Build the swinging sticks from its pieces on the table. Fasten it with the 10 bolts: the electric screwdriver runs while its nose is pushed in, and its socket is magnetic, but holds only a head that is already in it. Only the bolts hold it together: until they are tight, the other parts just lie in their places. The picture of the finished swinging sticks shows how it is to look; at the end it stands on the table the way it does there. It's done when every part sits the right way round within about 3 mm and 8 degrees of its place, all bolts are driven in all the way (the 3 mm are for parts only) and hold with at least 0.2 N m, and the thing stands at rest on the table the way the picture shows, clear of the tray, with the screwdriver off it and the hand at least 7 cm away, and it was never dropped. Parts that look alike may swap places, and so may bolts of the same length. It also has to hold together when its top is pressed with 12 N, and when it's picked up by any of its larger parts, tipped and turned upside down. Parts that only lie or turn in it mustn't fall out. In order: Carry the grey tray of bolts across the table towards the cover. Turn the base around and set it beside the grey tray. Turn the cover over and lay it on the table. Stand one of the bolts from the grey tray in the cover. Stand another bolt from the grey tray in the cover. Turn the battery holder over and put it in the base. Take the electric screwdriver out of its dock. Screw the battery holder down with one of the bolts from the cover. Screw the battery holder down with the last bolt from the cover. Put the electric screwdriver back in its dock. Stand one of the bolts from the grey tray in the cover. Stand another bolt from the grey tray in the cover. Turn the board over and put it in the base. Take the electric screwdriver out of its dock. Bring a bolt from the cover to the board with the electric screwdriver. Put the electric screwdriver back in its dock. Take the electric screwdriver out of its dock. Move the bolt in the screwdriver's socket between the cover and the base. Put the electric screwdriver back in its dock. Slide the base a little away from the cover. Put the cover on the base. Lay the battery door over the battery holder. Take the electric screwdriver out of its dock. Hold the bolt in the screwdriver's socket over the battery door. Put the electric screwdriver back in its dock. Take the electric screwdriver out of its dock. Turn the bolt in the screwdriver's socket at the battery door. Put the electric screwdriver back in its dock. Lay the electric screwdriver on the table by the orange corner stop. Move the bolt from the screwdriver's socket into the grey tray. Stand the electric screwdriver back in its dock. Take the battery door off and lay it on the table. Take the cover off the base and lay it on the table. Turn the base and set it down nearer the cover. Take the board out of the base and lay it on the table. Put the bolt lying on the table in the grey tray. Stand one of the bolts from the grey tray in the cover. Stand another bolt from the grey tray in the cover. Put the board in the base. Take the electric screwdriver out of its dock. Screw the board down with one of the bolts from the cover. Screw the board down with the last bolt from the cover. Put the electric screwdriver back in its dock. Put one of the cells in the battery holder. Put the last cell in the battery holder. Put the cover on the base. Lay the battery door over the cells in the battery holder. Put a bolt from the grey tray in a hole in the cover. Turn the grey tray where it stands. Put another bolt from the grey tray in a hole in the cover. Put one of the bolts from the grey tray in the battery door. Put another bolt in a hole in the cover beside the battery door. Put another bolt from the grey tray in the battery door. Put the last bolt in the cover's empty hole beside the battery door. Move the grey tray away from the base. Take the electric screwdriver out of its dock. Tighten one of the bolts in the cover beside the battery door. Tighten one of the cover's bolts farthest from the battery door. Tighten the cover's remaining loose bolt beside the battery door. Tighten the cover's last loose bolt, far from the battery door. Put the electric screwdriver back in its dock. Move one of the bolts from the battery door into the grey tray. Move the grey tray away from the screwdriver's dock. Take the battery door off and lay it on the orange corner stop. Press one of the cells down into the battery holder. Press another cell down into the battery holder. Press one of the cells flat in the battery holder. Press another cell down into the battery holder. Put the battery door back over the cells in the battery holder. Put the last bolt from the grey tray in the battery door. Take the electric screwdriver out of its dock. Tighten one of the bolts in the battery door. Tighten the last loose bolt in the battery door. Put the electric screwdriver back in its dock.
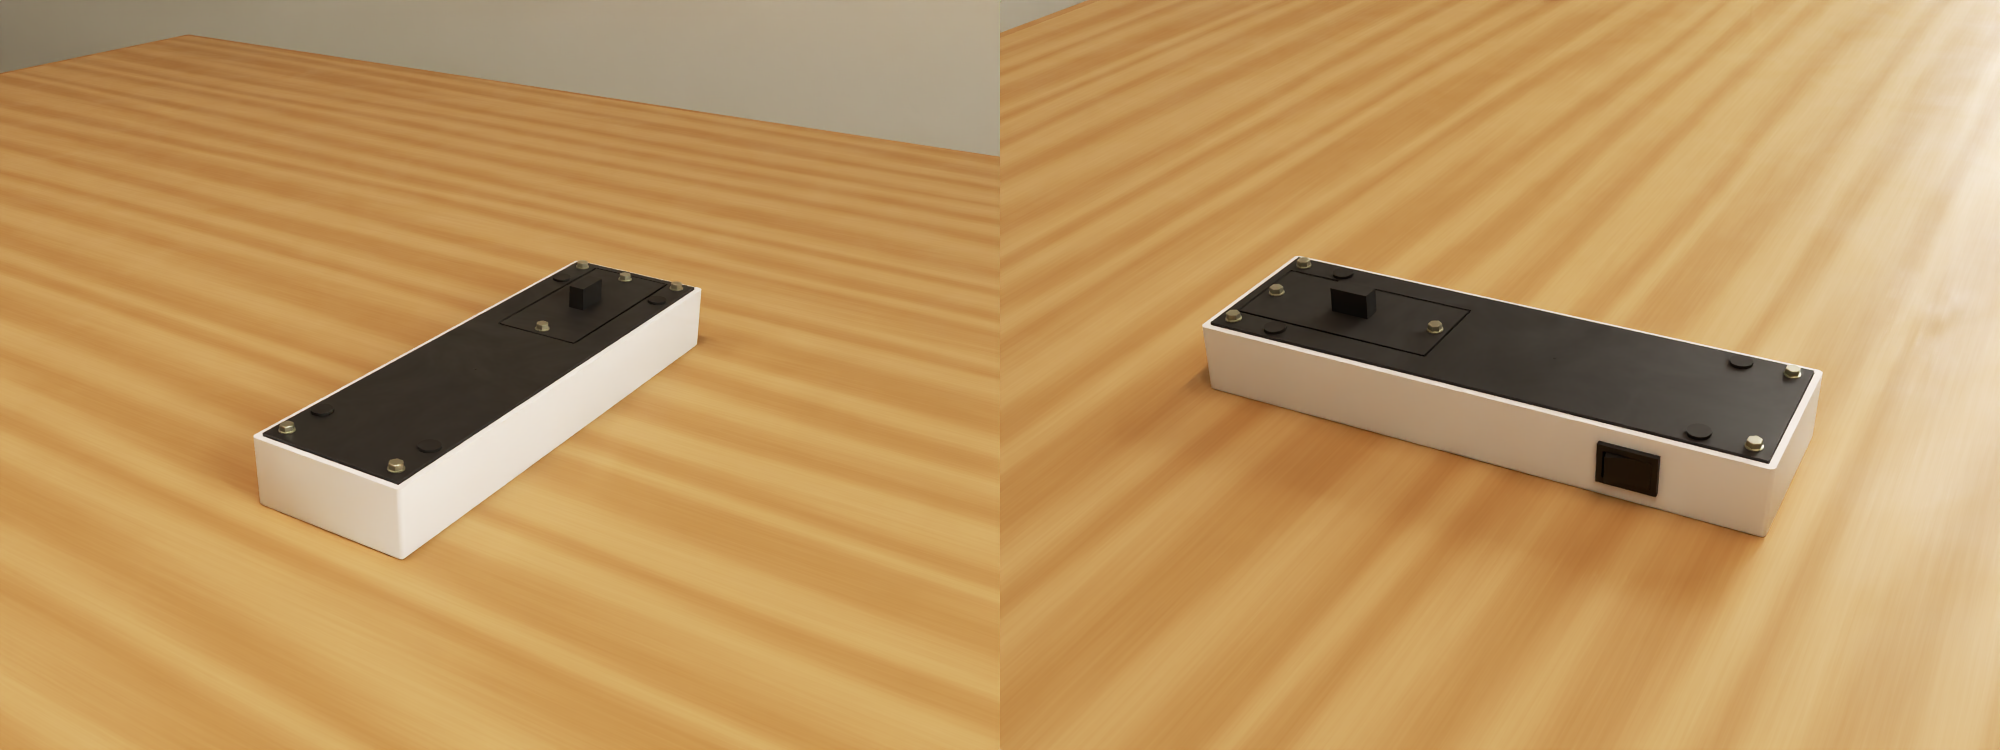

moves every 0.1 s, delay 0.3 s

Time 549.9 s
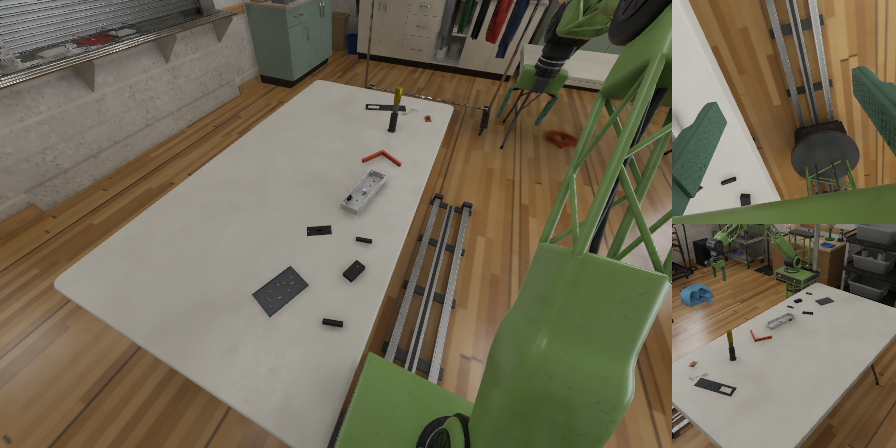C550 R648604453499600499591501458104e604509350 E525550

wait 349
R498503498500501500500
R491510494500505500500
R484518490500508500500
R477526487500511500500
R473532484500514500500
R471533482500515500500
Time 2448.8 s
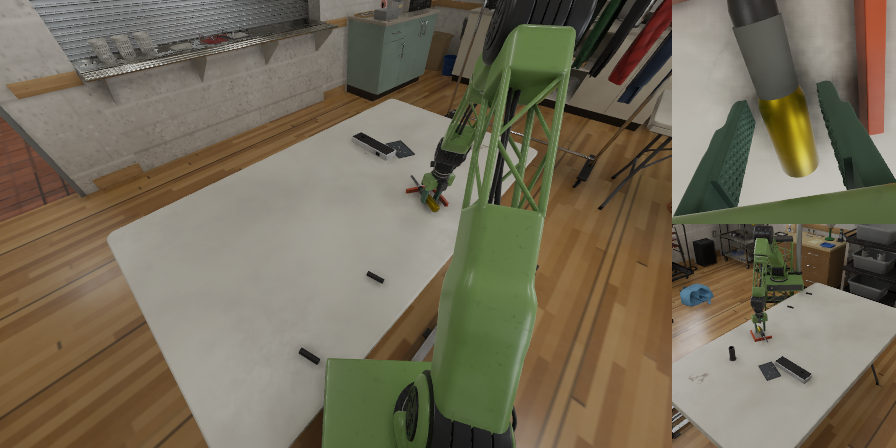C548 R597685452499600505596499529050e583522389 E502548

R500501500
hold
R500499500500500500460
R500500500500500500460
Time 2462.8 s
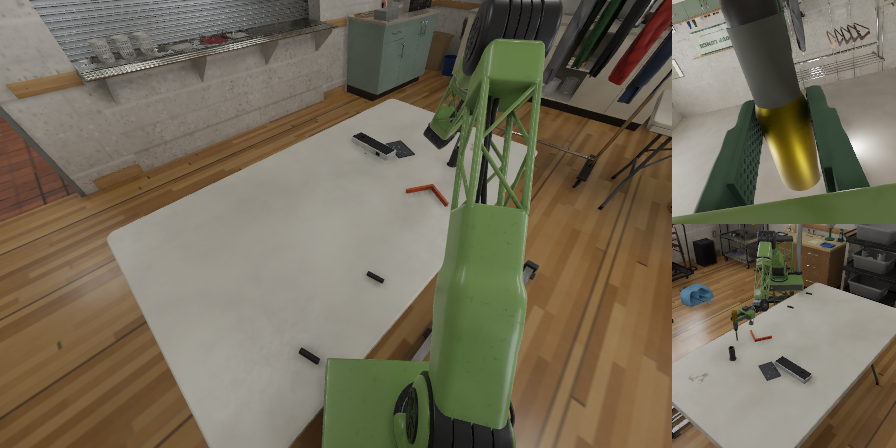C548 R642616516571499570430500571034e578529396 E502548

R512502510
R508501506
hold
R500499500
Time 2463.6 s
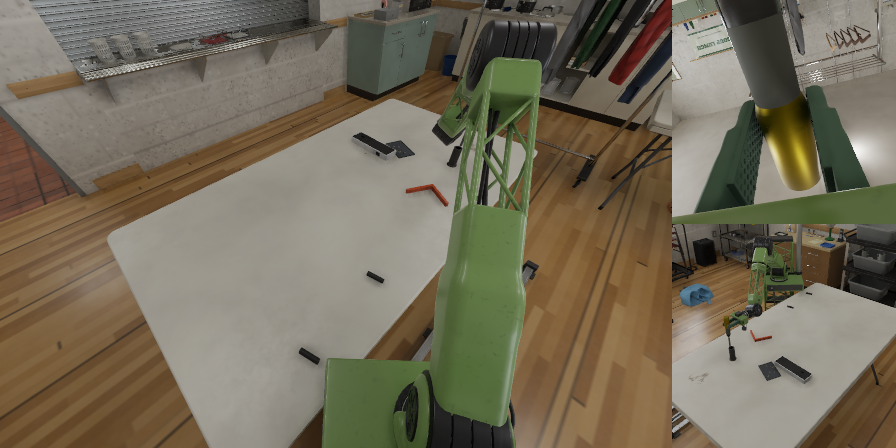C548 R652618526571499571429500571034e585538401 E502548

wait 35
R498501501
R497504502499500500500
R497507503
R498508502
R499509501
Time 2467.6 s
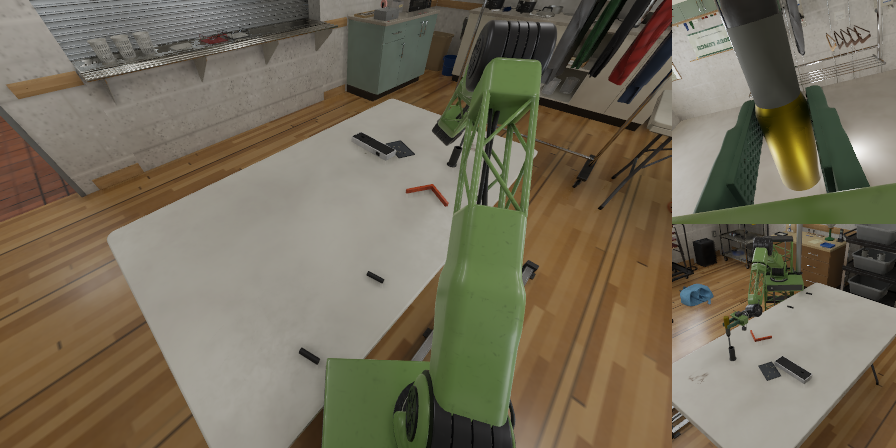C548 R651619526571499571429500571034e585538401 E502548

R500509500
R501509500
R500508500
R500507500
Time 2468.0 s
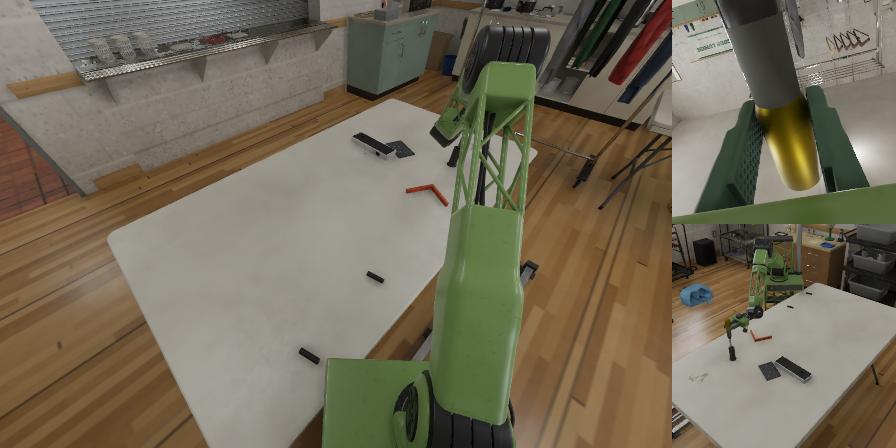C548 R650622527571500571429501571034e584540402 E502548

R500507499
R500506499
hold
hold
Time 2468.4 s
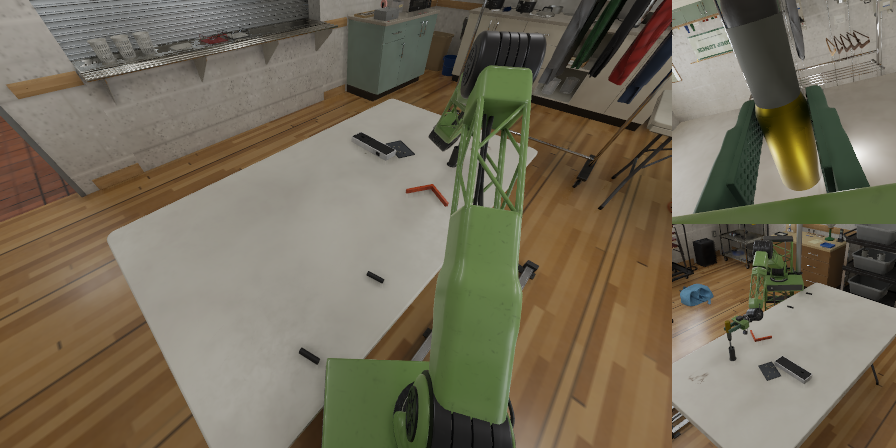C548 R650626527571500571429501571034e585543404 E502548

hold
R500500500
hold
hold
hold
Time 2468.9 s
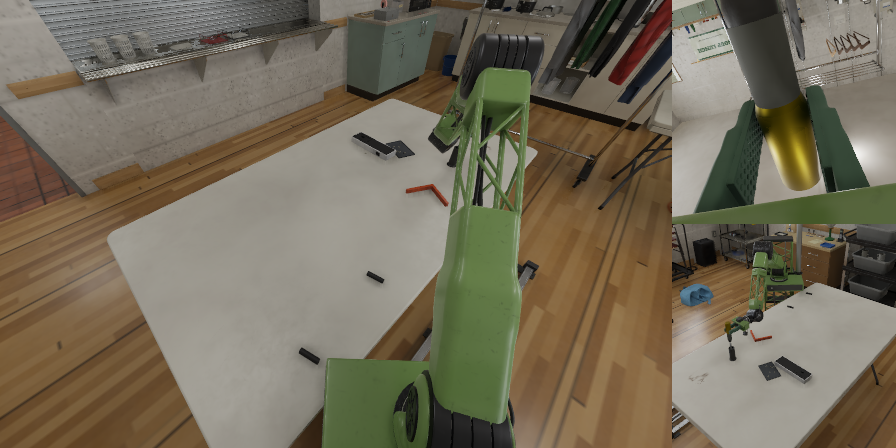C548 R650628527571500571429501571034e585544404 E502548

hold
R500504500
R500512500
R501518500
R501519499500501500500
R500517499
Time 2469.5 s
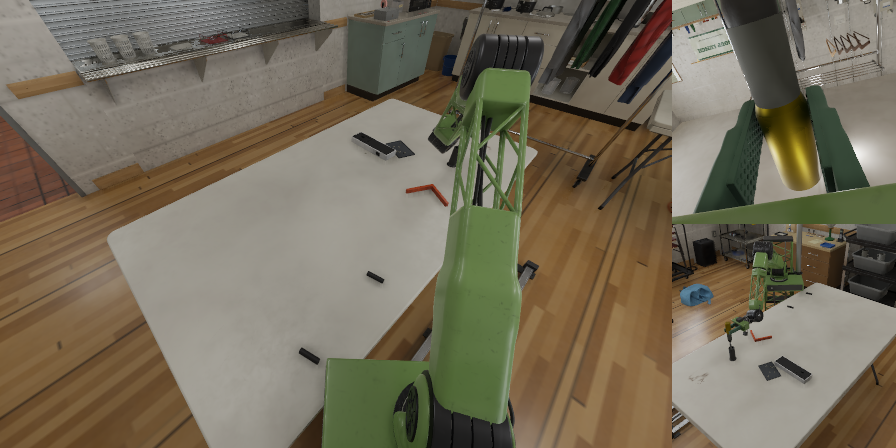C548 R650629527571500571429500571034e585544405 E502548

R499516500
R500511499
R500505499
R500501500
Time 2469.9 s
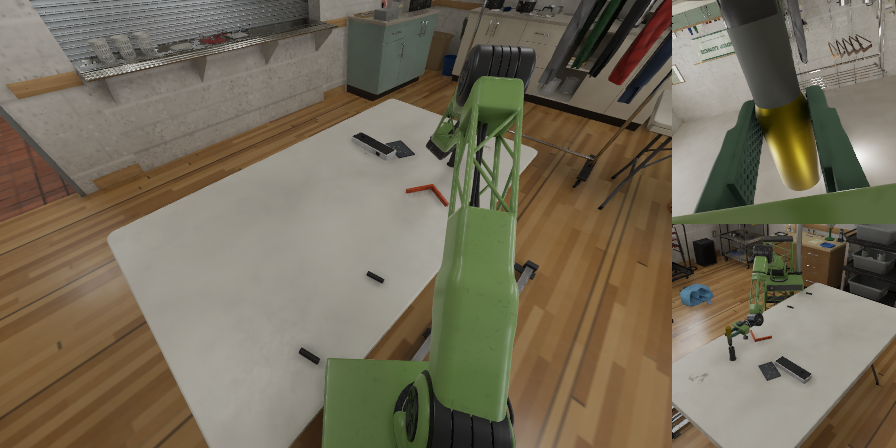C548 R651637527571500570430501571034e586550408 E502548

hold
hold
hold
hold
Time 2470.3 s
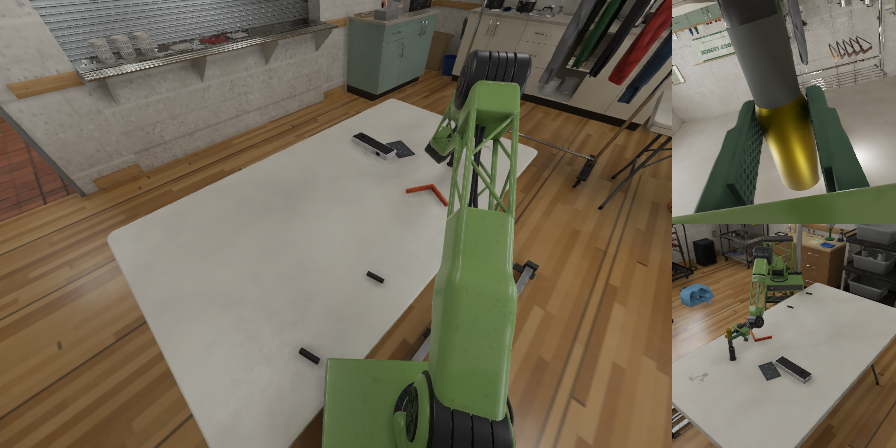C548 R651641527571500570430501571034e586552409 E502548

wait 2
R500501500
R500503500
R500505500
R499505499
R500505499
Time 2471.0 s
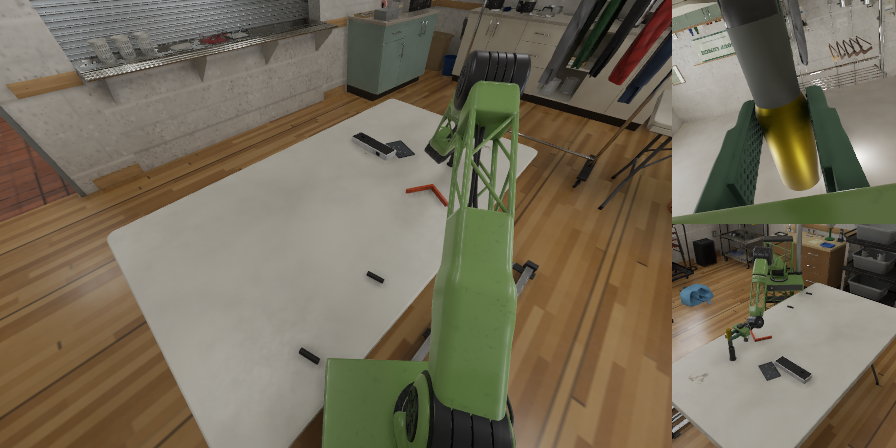C548 R651641527571500570430501571034e586552409 E502548

R500505500
R501505500
R501505501501500500500
R501500500500500500500
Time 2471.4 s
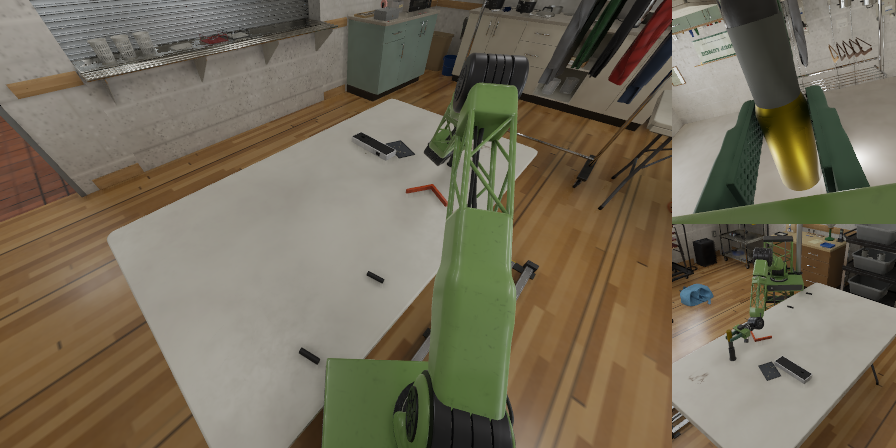C548 R650643527571500570430500571034e586554410 E502548

R501500501
hold
hold
hold
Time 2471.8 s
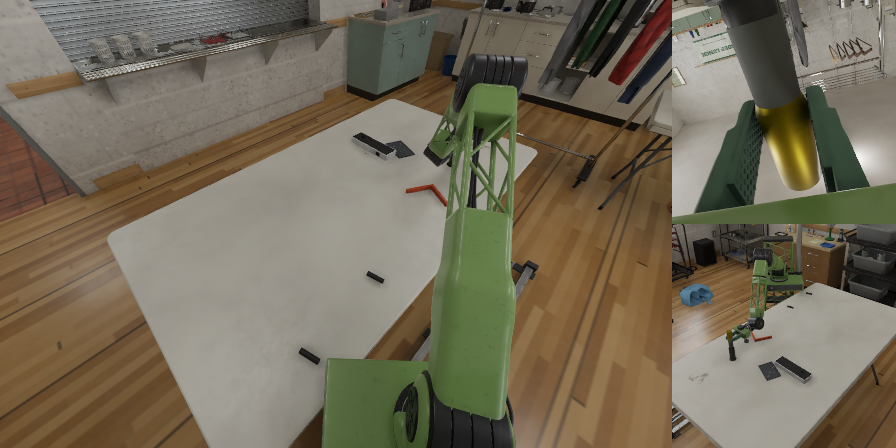C548 R650644527571500570430500571034e586554410 E502548

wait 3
R501500501501500499524
R502500501
hold
hold
R498499498
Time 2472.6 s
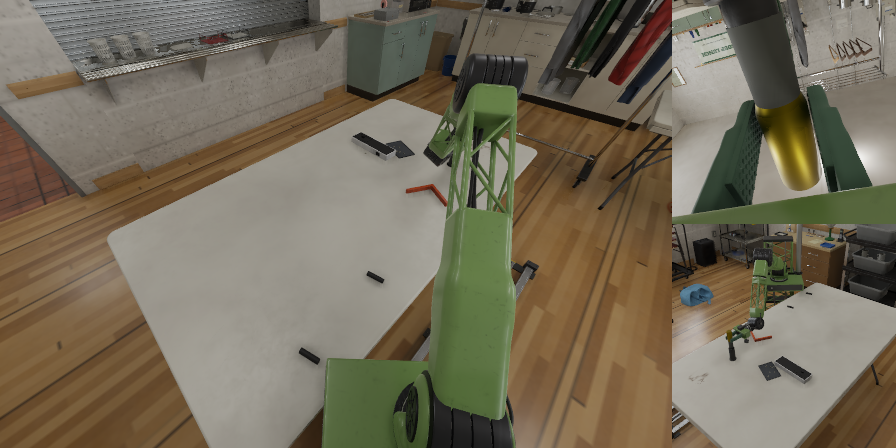C548 R650644527571500570430500571043e586554410 E502548

R492498491
R484496484
R477493478
R475488476
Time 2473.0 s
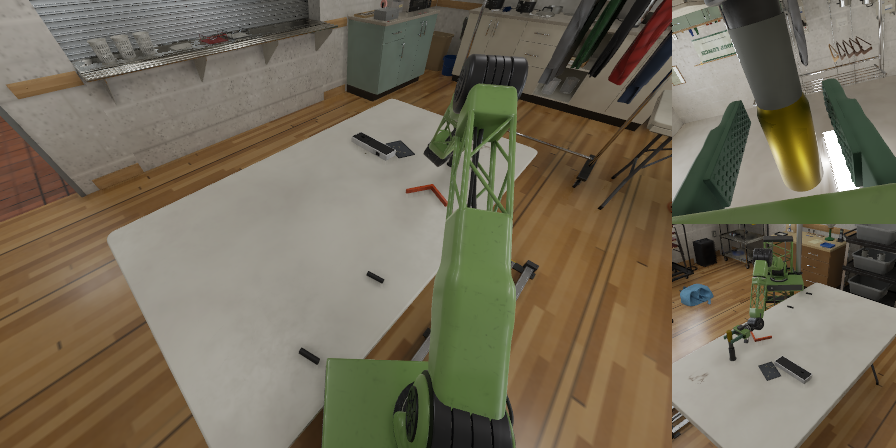C548 R650644526571499570430500571058e586554410 E502548

R479478480
R486472487
R493475493
R496482498
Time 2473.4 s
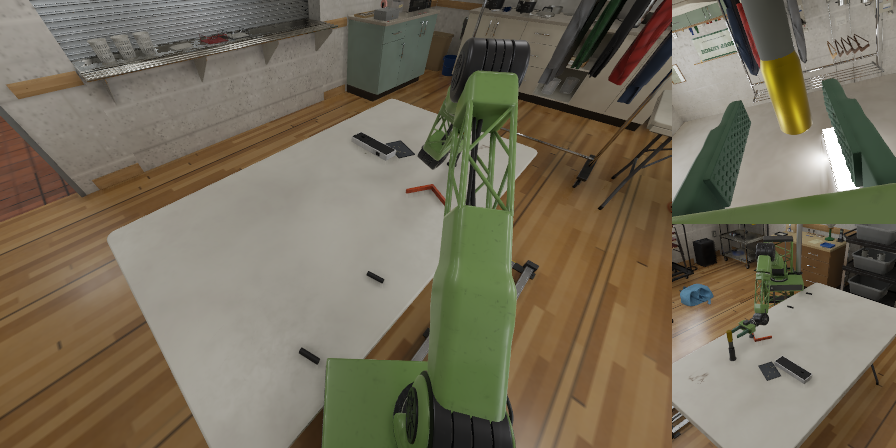C548 R640639516571499570430500571058e581546407 E502548

R499491500
R500494500
hold
hold
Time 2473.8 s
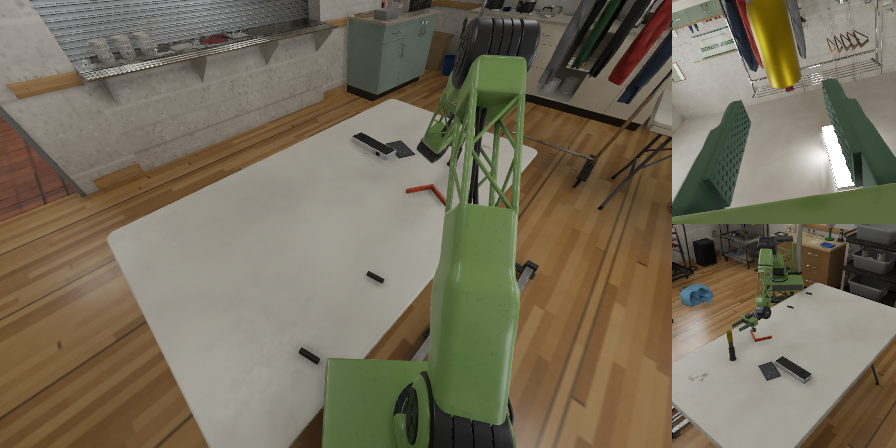C548 R637630514571499570430500571058e577537402 E502548

hold
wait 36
R498501499500500501500
R491504498501500507500
R483507496502500513500
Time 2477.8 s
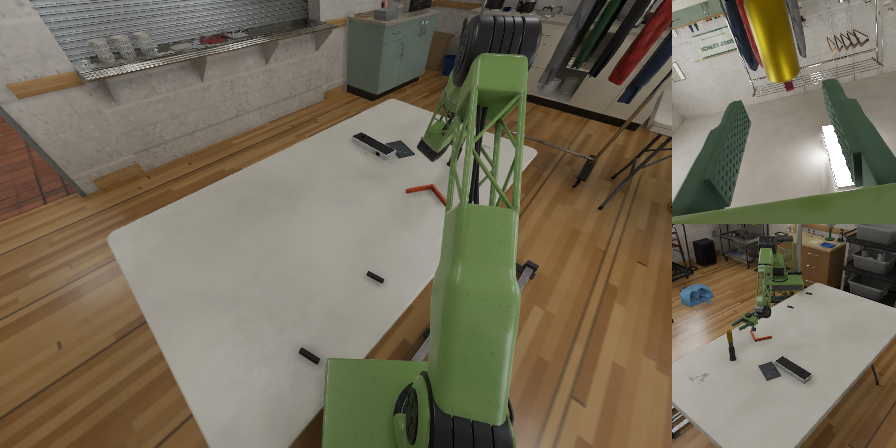C548 R637629514571499570430500571058e577536401 E502548

R474510494503501519500
R468513492504503524500
R463513491505505526500
R461514490504506527500
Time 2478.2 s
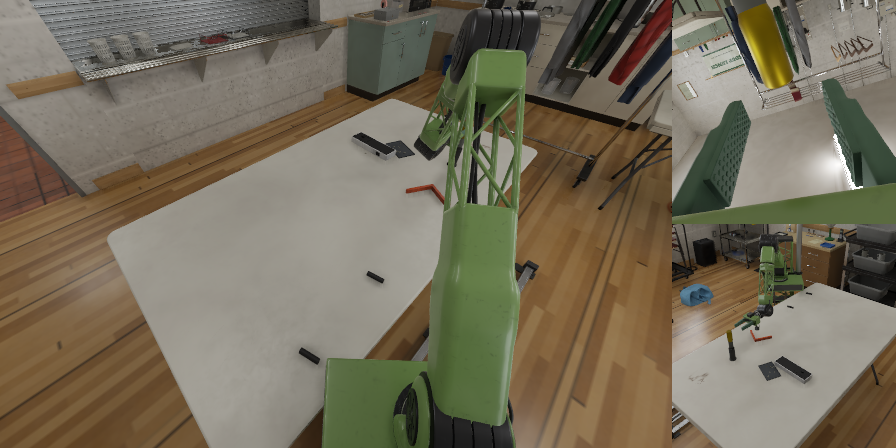C548 R632632512571508570431488571058e574534400 E502548

R462515491503507527500
R463514490504508526500
R463515490503509526500
R463513489502510526500
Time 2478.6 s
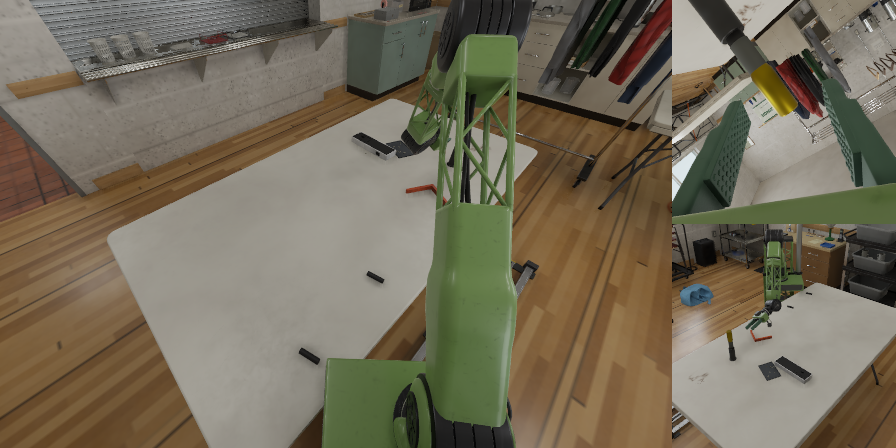C548 R615638508568531566447458574058e565527396 E502548

R463512489502512525500
R462513491502513524505
R462513490501514524500
R462512487500514524496
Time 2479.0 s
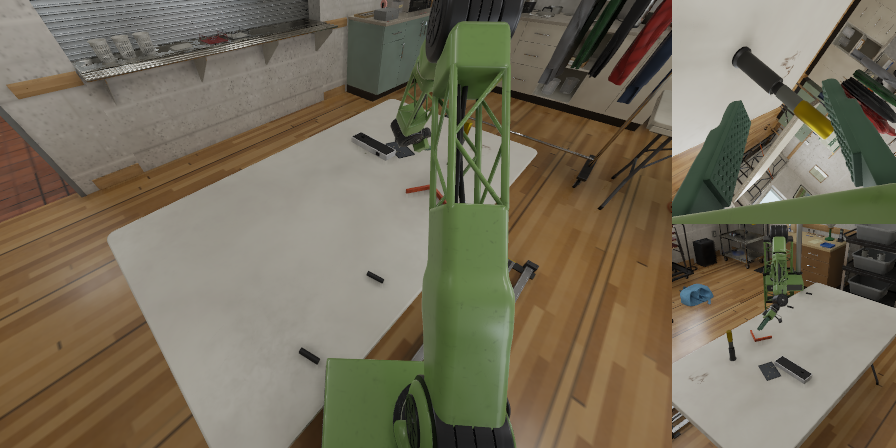C548 R598644504561553559479439576058e556521392 E502548

R463513488500515522500
R464512489499516520500
R465512489498516519500
R468509489498515518500
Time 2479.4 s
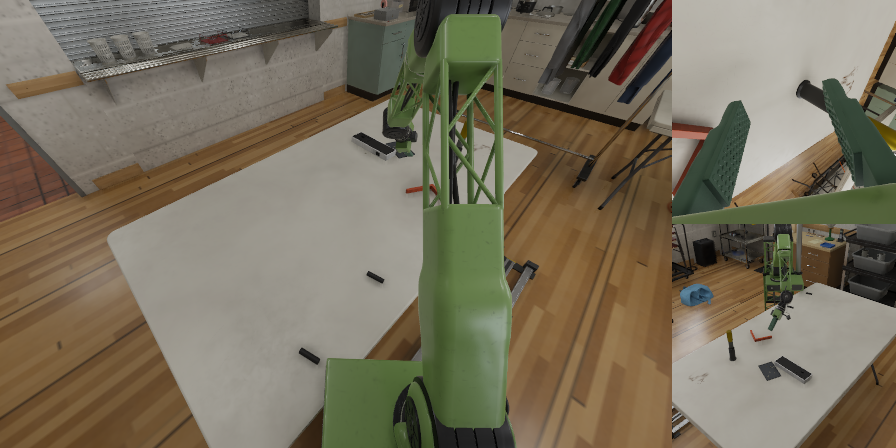C548 R581650499550572548519436575060e550518390 E502548

R468508490497516517500
R466510490496517517500
R465512489496518517500
R465512486494520517500
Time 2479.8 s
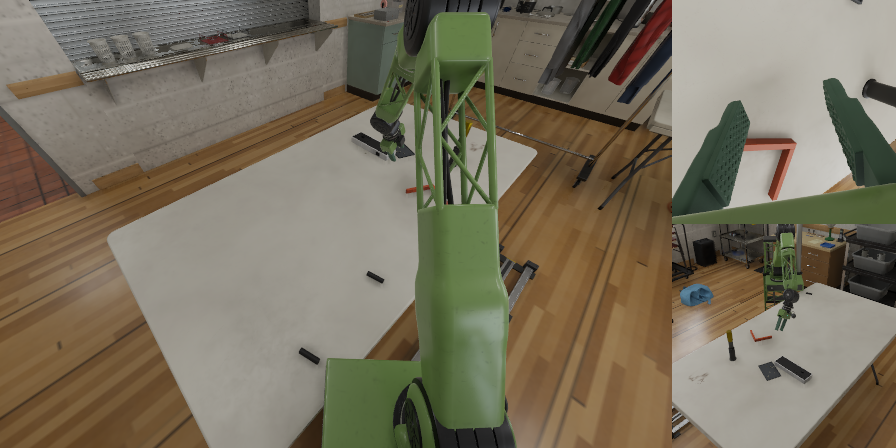C548 R565654494538585536554448566060e545517389 E502548

R463512485493521516500
R461511486493521515500
R461511487492521515500
R464510488491520513500
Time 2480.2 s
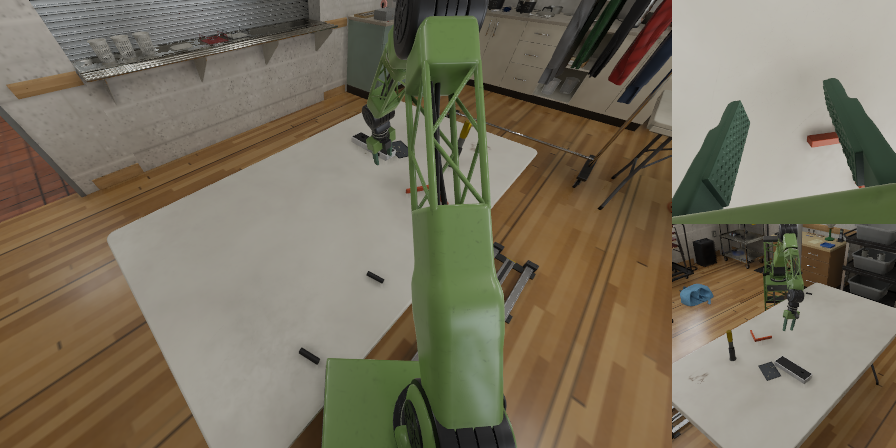C548 R548659489523595521582470549060e541519390 E502548

R469509490492517511500
R478507492494513508500
R487505494495508505500
R493503496497504502500
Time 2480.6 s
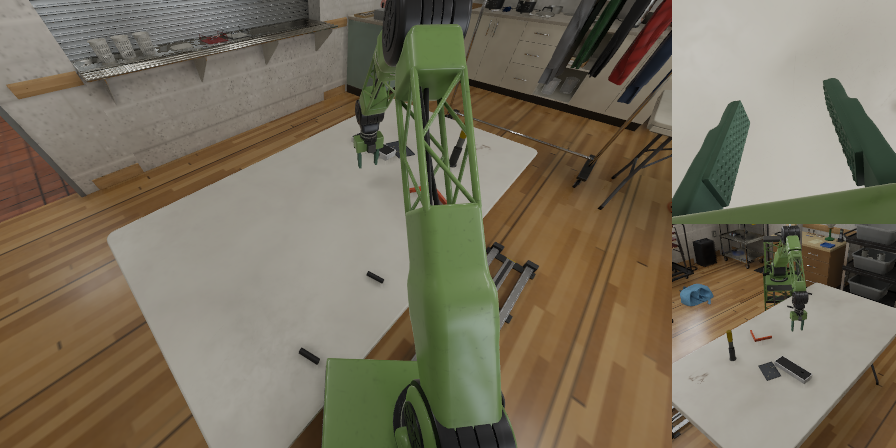C548 R531663484507600506597492522060e537522393 E502548

R497502498499502501500
R500500499
hold
hold
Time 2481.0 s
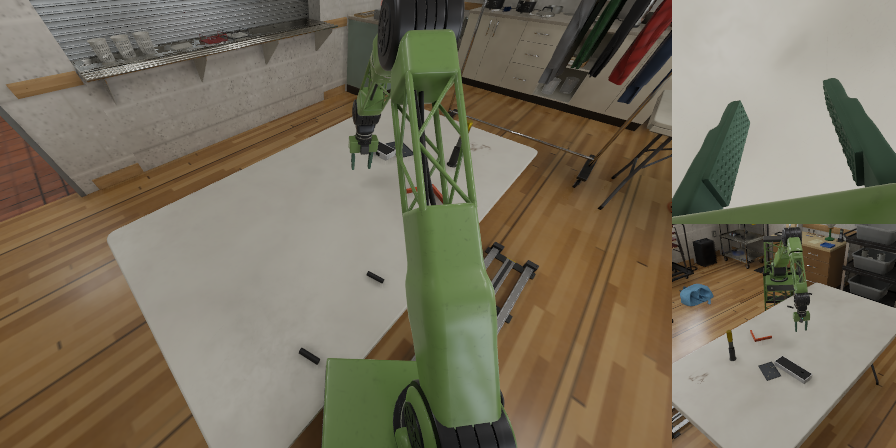C548 R526665482500600500599500511060e535525395 E502548

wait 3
B501499501
B503497502
B507493504
B512489507
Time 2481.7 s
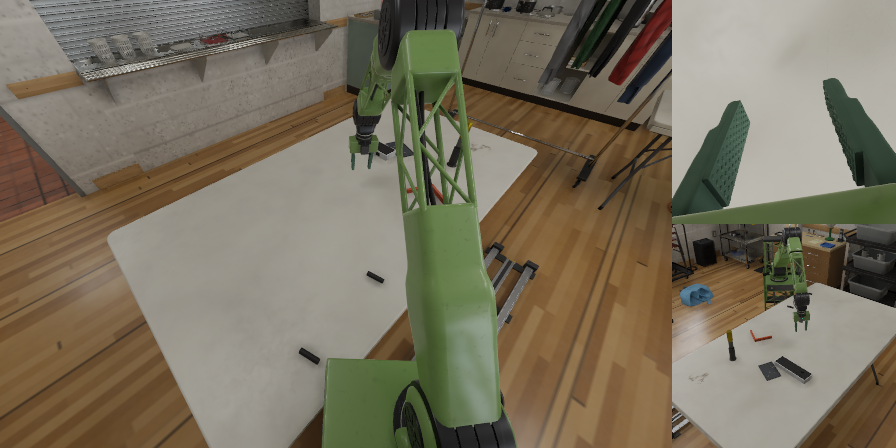C548 R526665482500600500599500511060e535525395 E502548

B516486510
B518482512
B521478514
B526475516
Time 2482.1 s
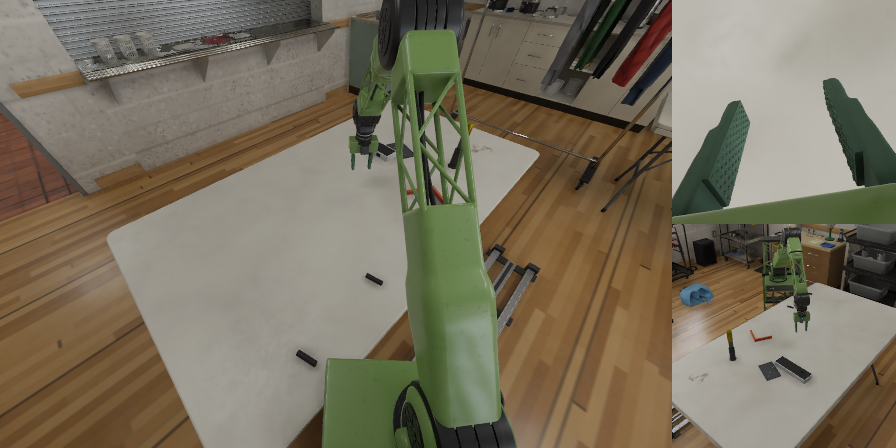C548 R526665482500600500599500511060e535525395 E502548

B529471518
B531467520
B533464522
B535461524
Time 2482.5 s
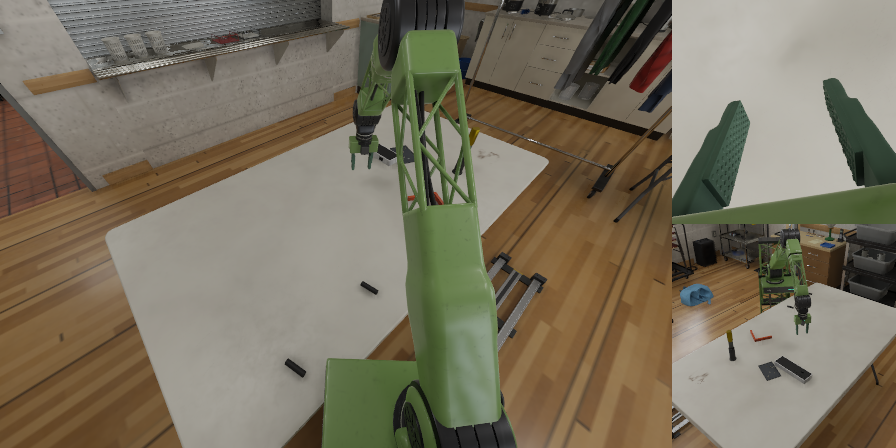C548 R526665482500600500599500511060e535525395 E502548

B537457526
B538454527
B540451528
B540448528
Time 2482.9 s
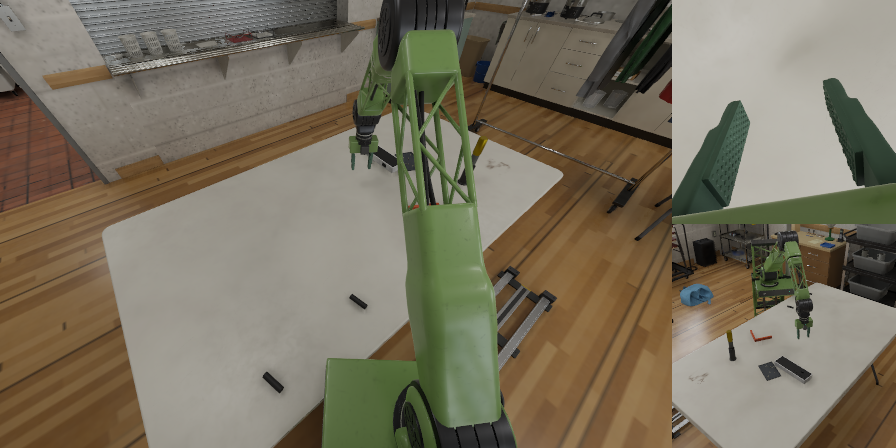C548 R526665482500600500599500511060e535525395 E502548

B540445529
B539443531
B539441532
B539439531
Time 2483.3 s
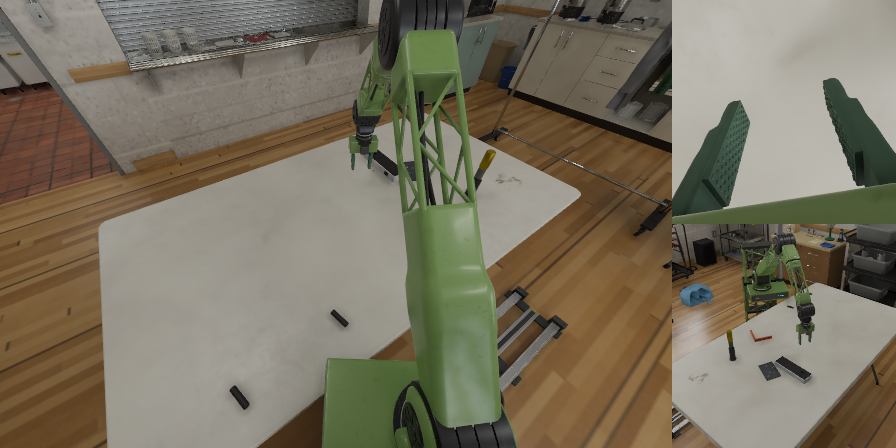C548 R526665482500600500599500511060e535525395 E502548

B537437531
B535437531
B533437532
B531437531
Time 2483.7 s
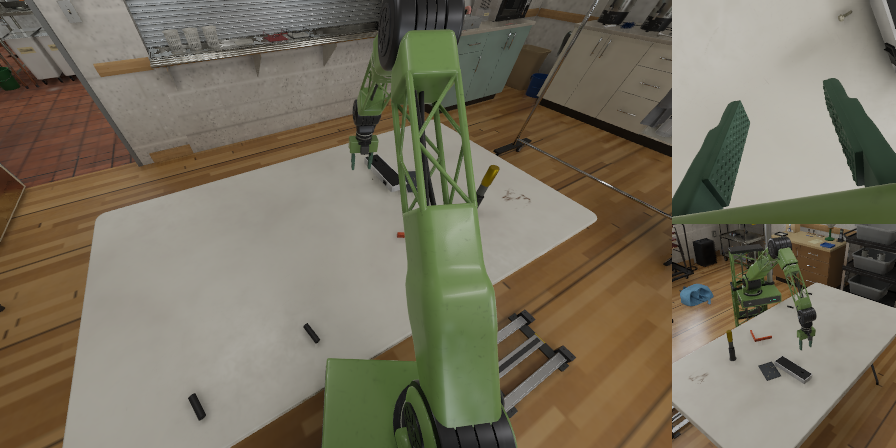C548 R526665482500600500599500511060e535525395 E502548

B529438530
B527439529
B525440529
B522442528
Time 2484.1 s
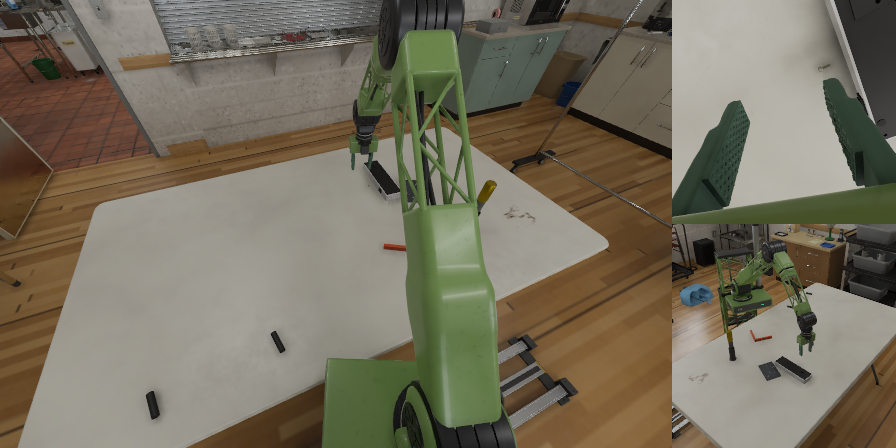C548 R526665482500600500599500511060e535525395 E502548

B520444526
B518448524
B515451523
B513454522
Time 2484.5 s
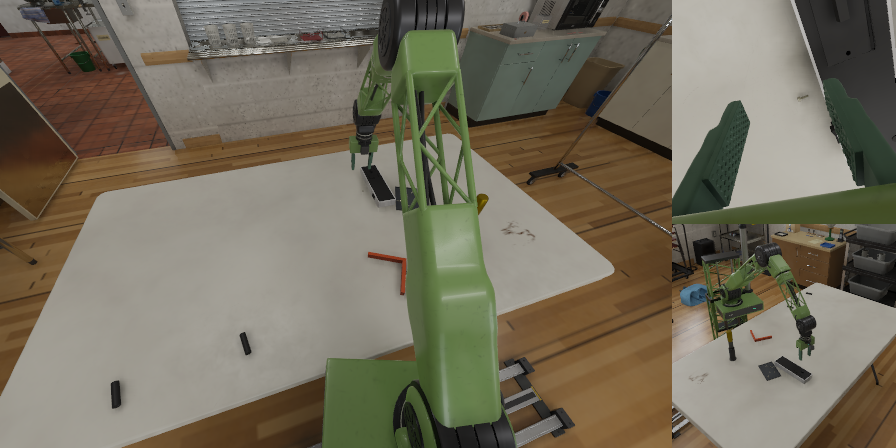C548 R526665482500600500599500511060e535525395 E502548

B512458520
B510463517
B507467515
B506472513
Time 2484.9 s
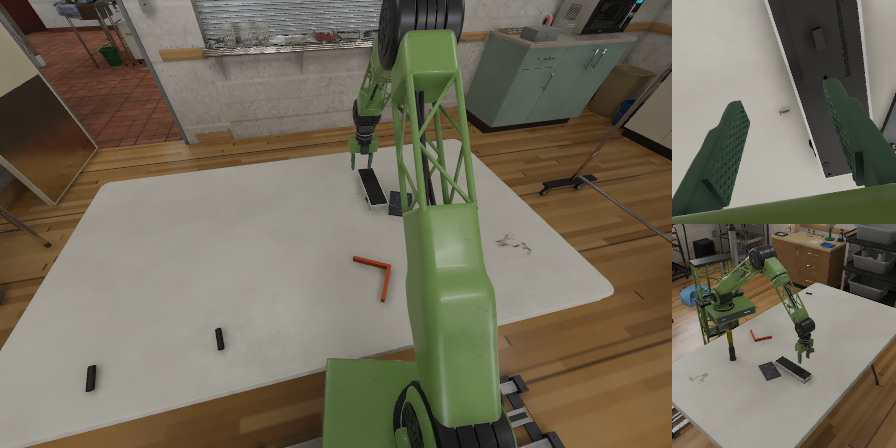C548 R526665482500600500599500511060e535525395 E502548

B506477511
B503482509
B502486506
B502492504
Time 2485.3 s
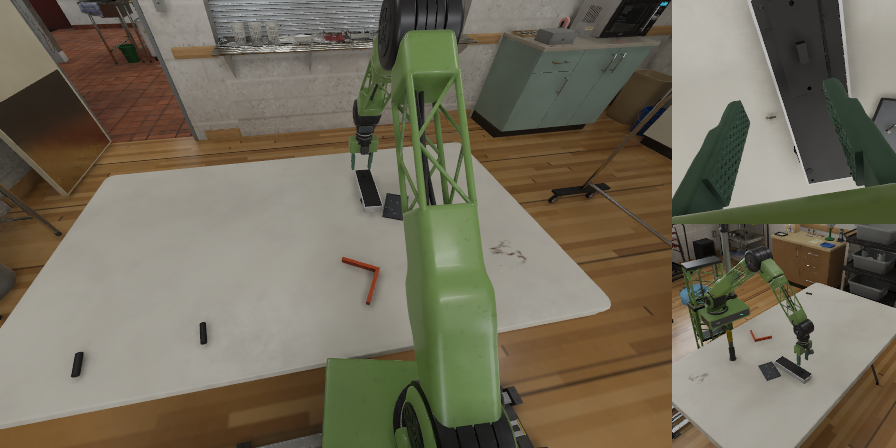C548 R526665482500600500599500511060e535525395 E502548

B501497502
hold
hold
hold
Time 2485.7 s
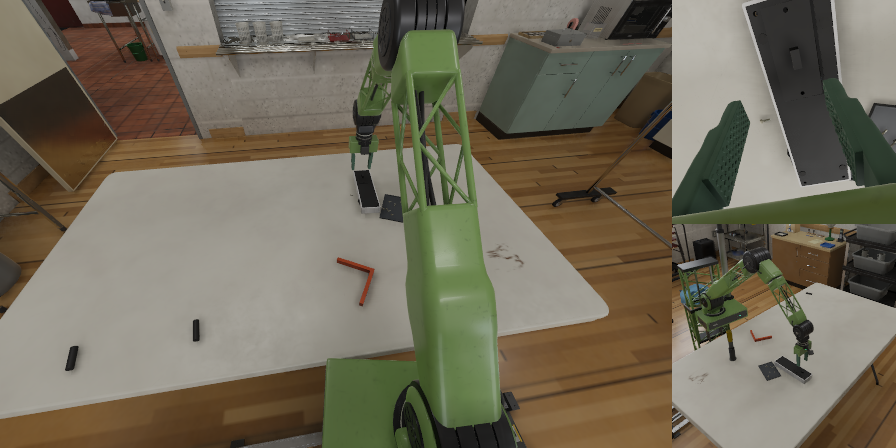C548 R526665482500600500599500511060e535525394 E502548

hold
hold
hold
hold
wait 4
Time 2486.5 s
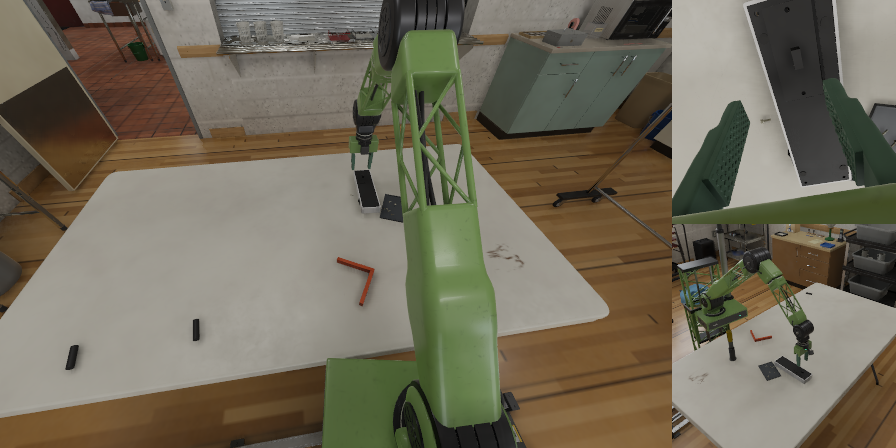C548 R526665482500600500599500511060e535525395 E502548

R501500500
R507501501500501500500
R512502502
R512502502499501500500
R509501501
R505500500
R502500500
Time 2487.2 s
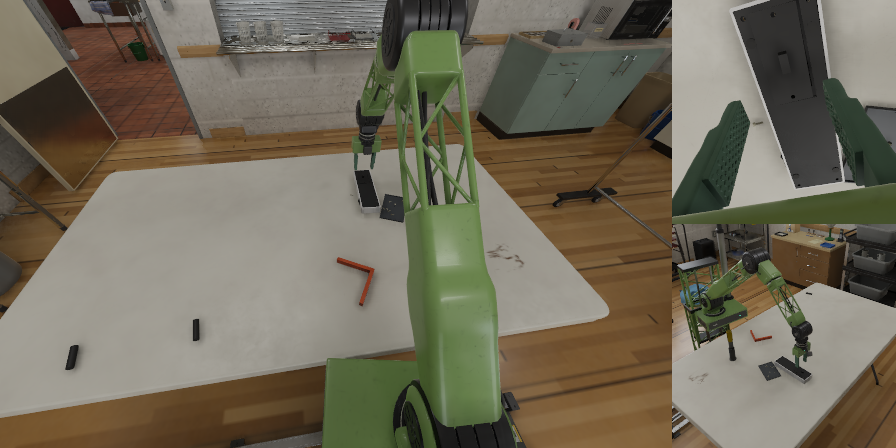C548 R529665482500600499600500510060e537525395 E502548

hold
hold
hold
hold
hold
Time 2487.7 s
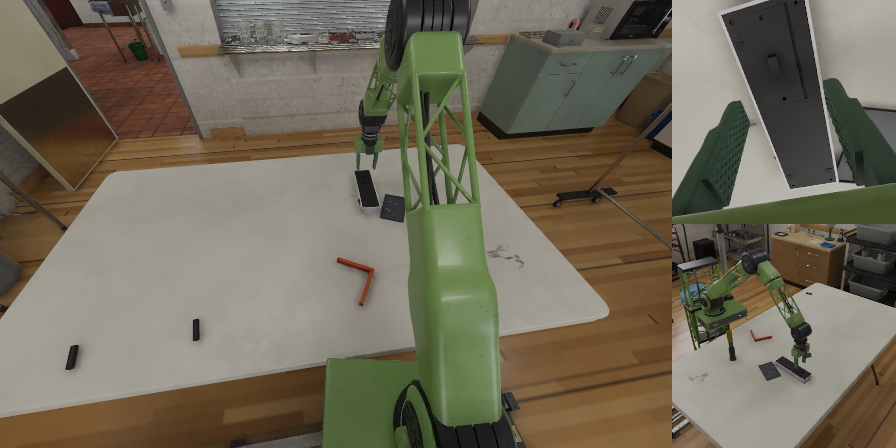C548 R531666482500600499600500510060e538525396 E502548

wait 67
R500502501500501500480
R498511504
R496520507500500500463
R495522508
R496518506
R498515503
R500511502
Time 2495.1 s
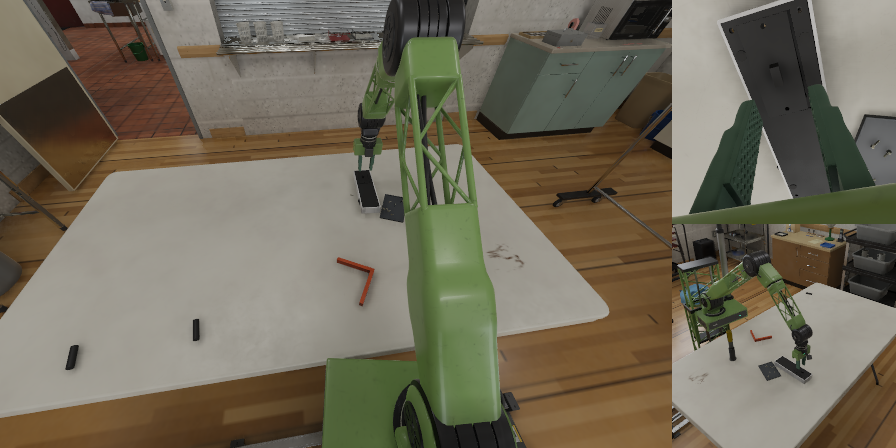C548 R530670484500600499600500509030e538529398 E502548

R500508500
R500508499
R500508499
R500506500
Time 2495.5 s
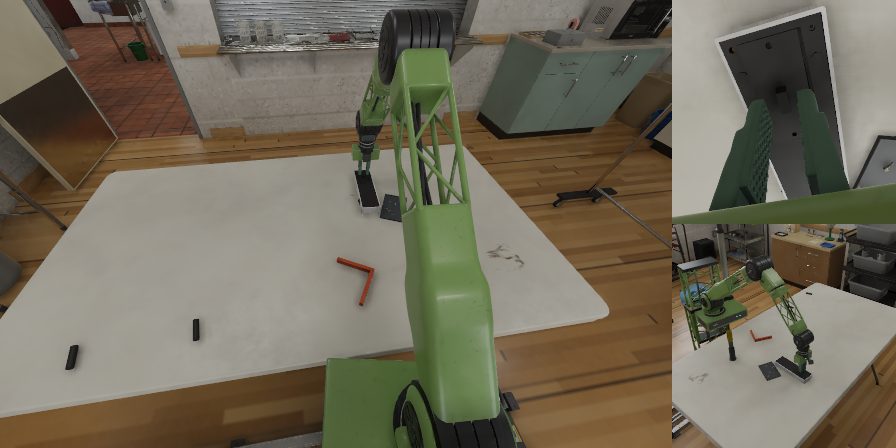C548 R529677486500600499600500509022e537534402 E502548

hold
hold
R500499500500500500478
R500500500
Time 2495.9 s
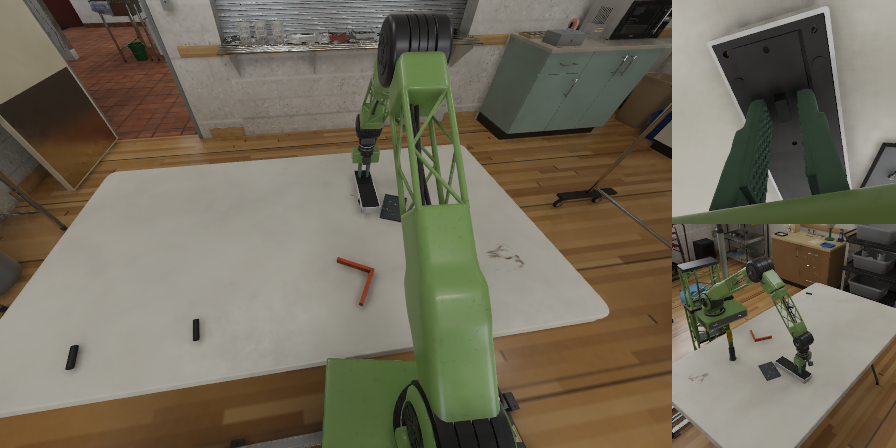C548 R529680486500600499600500509022e537536403 E502548

hold
hold
hold
hold
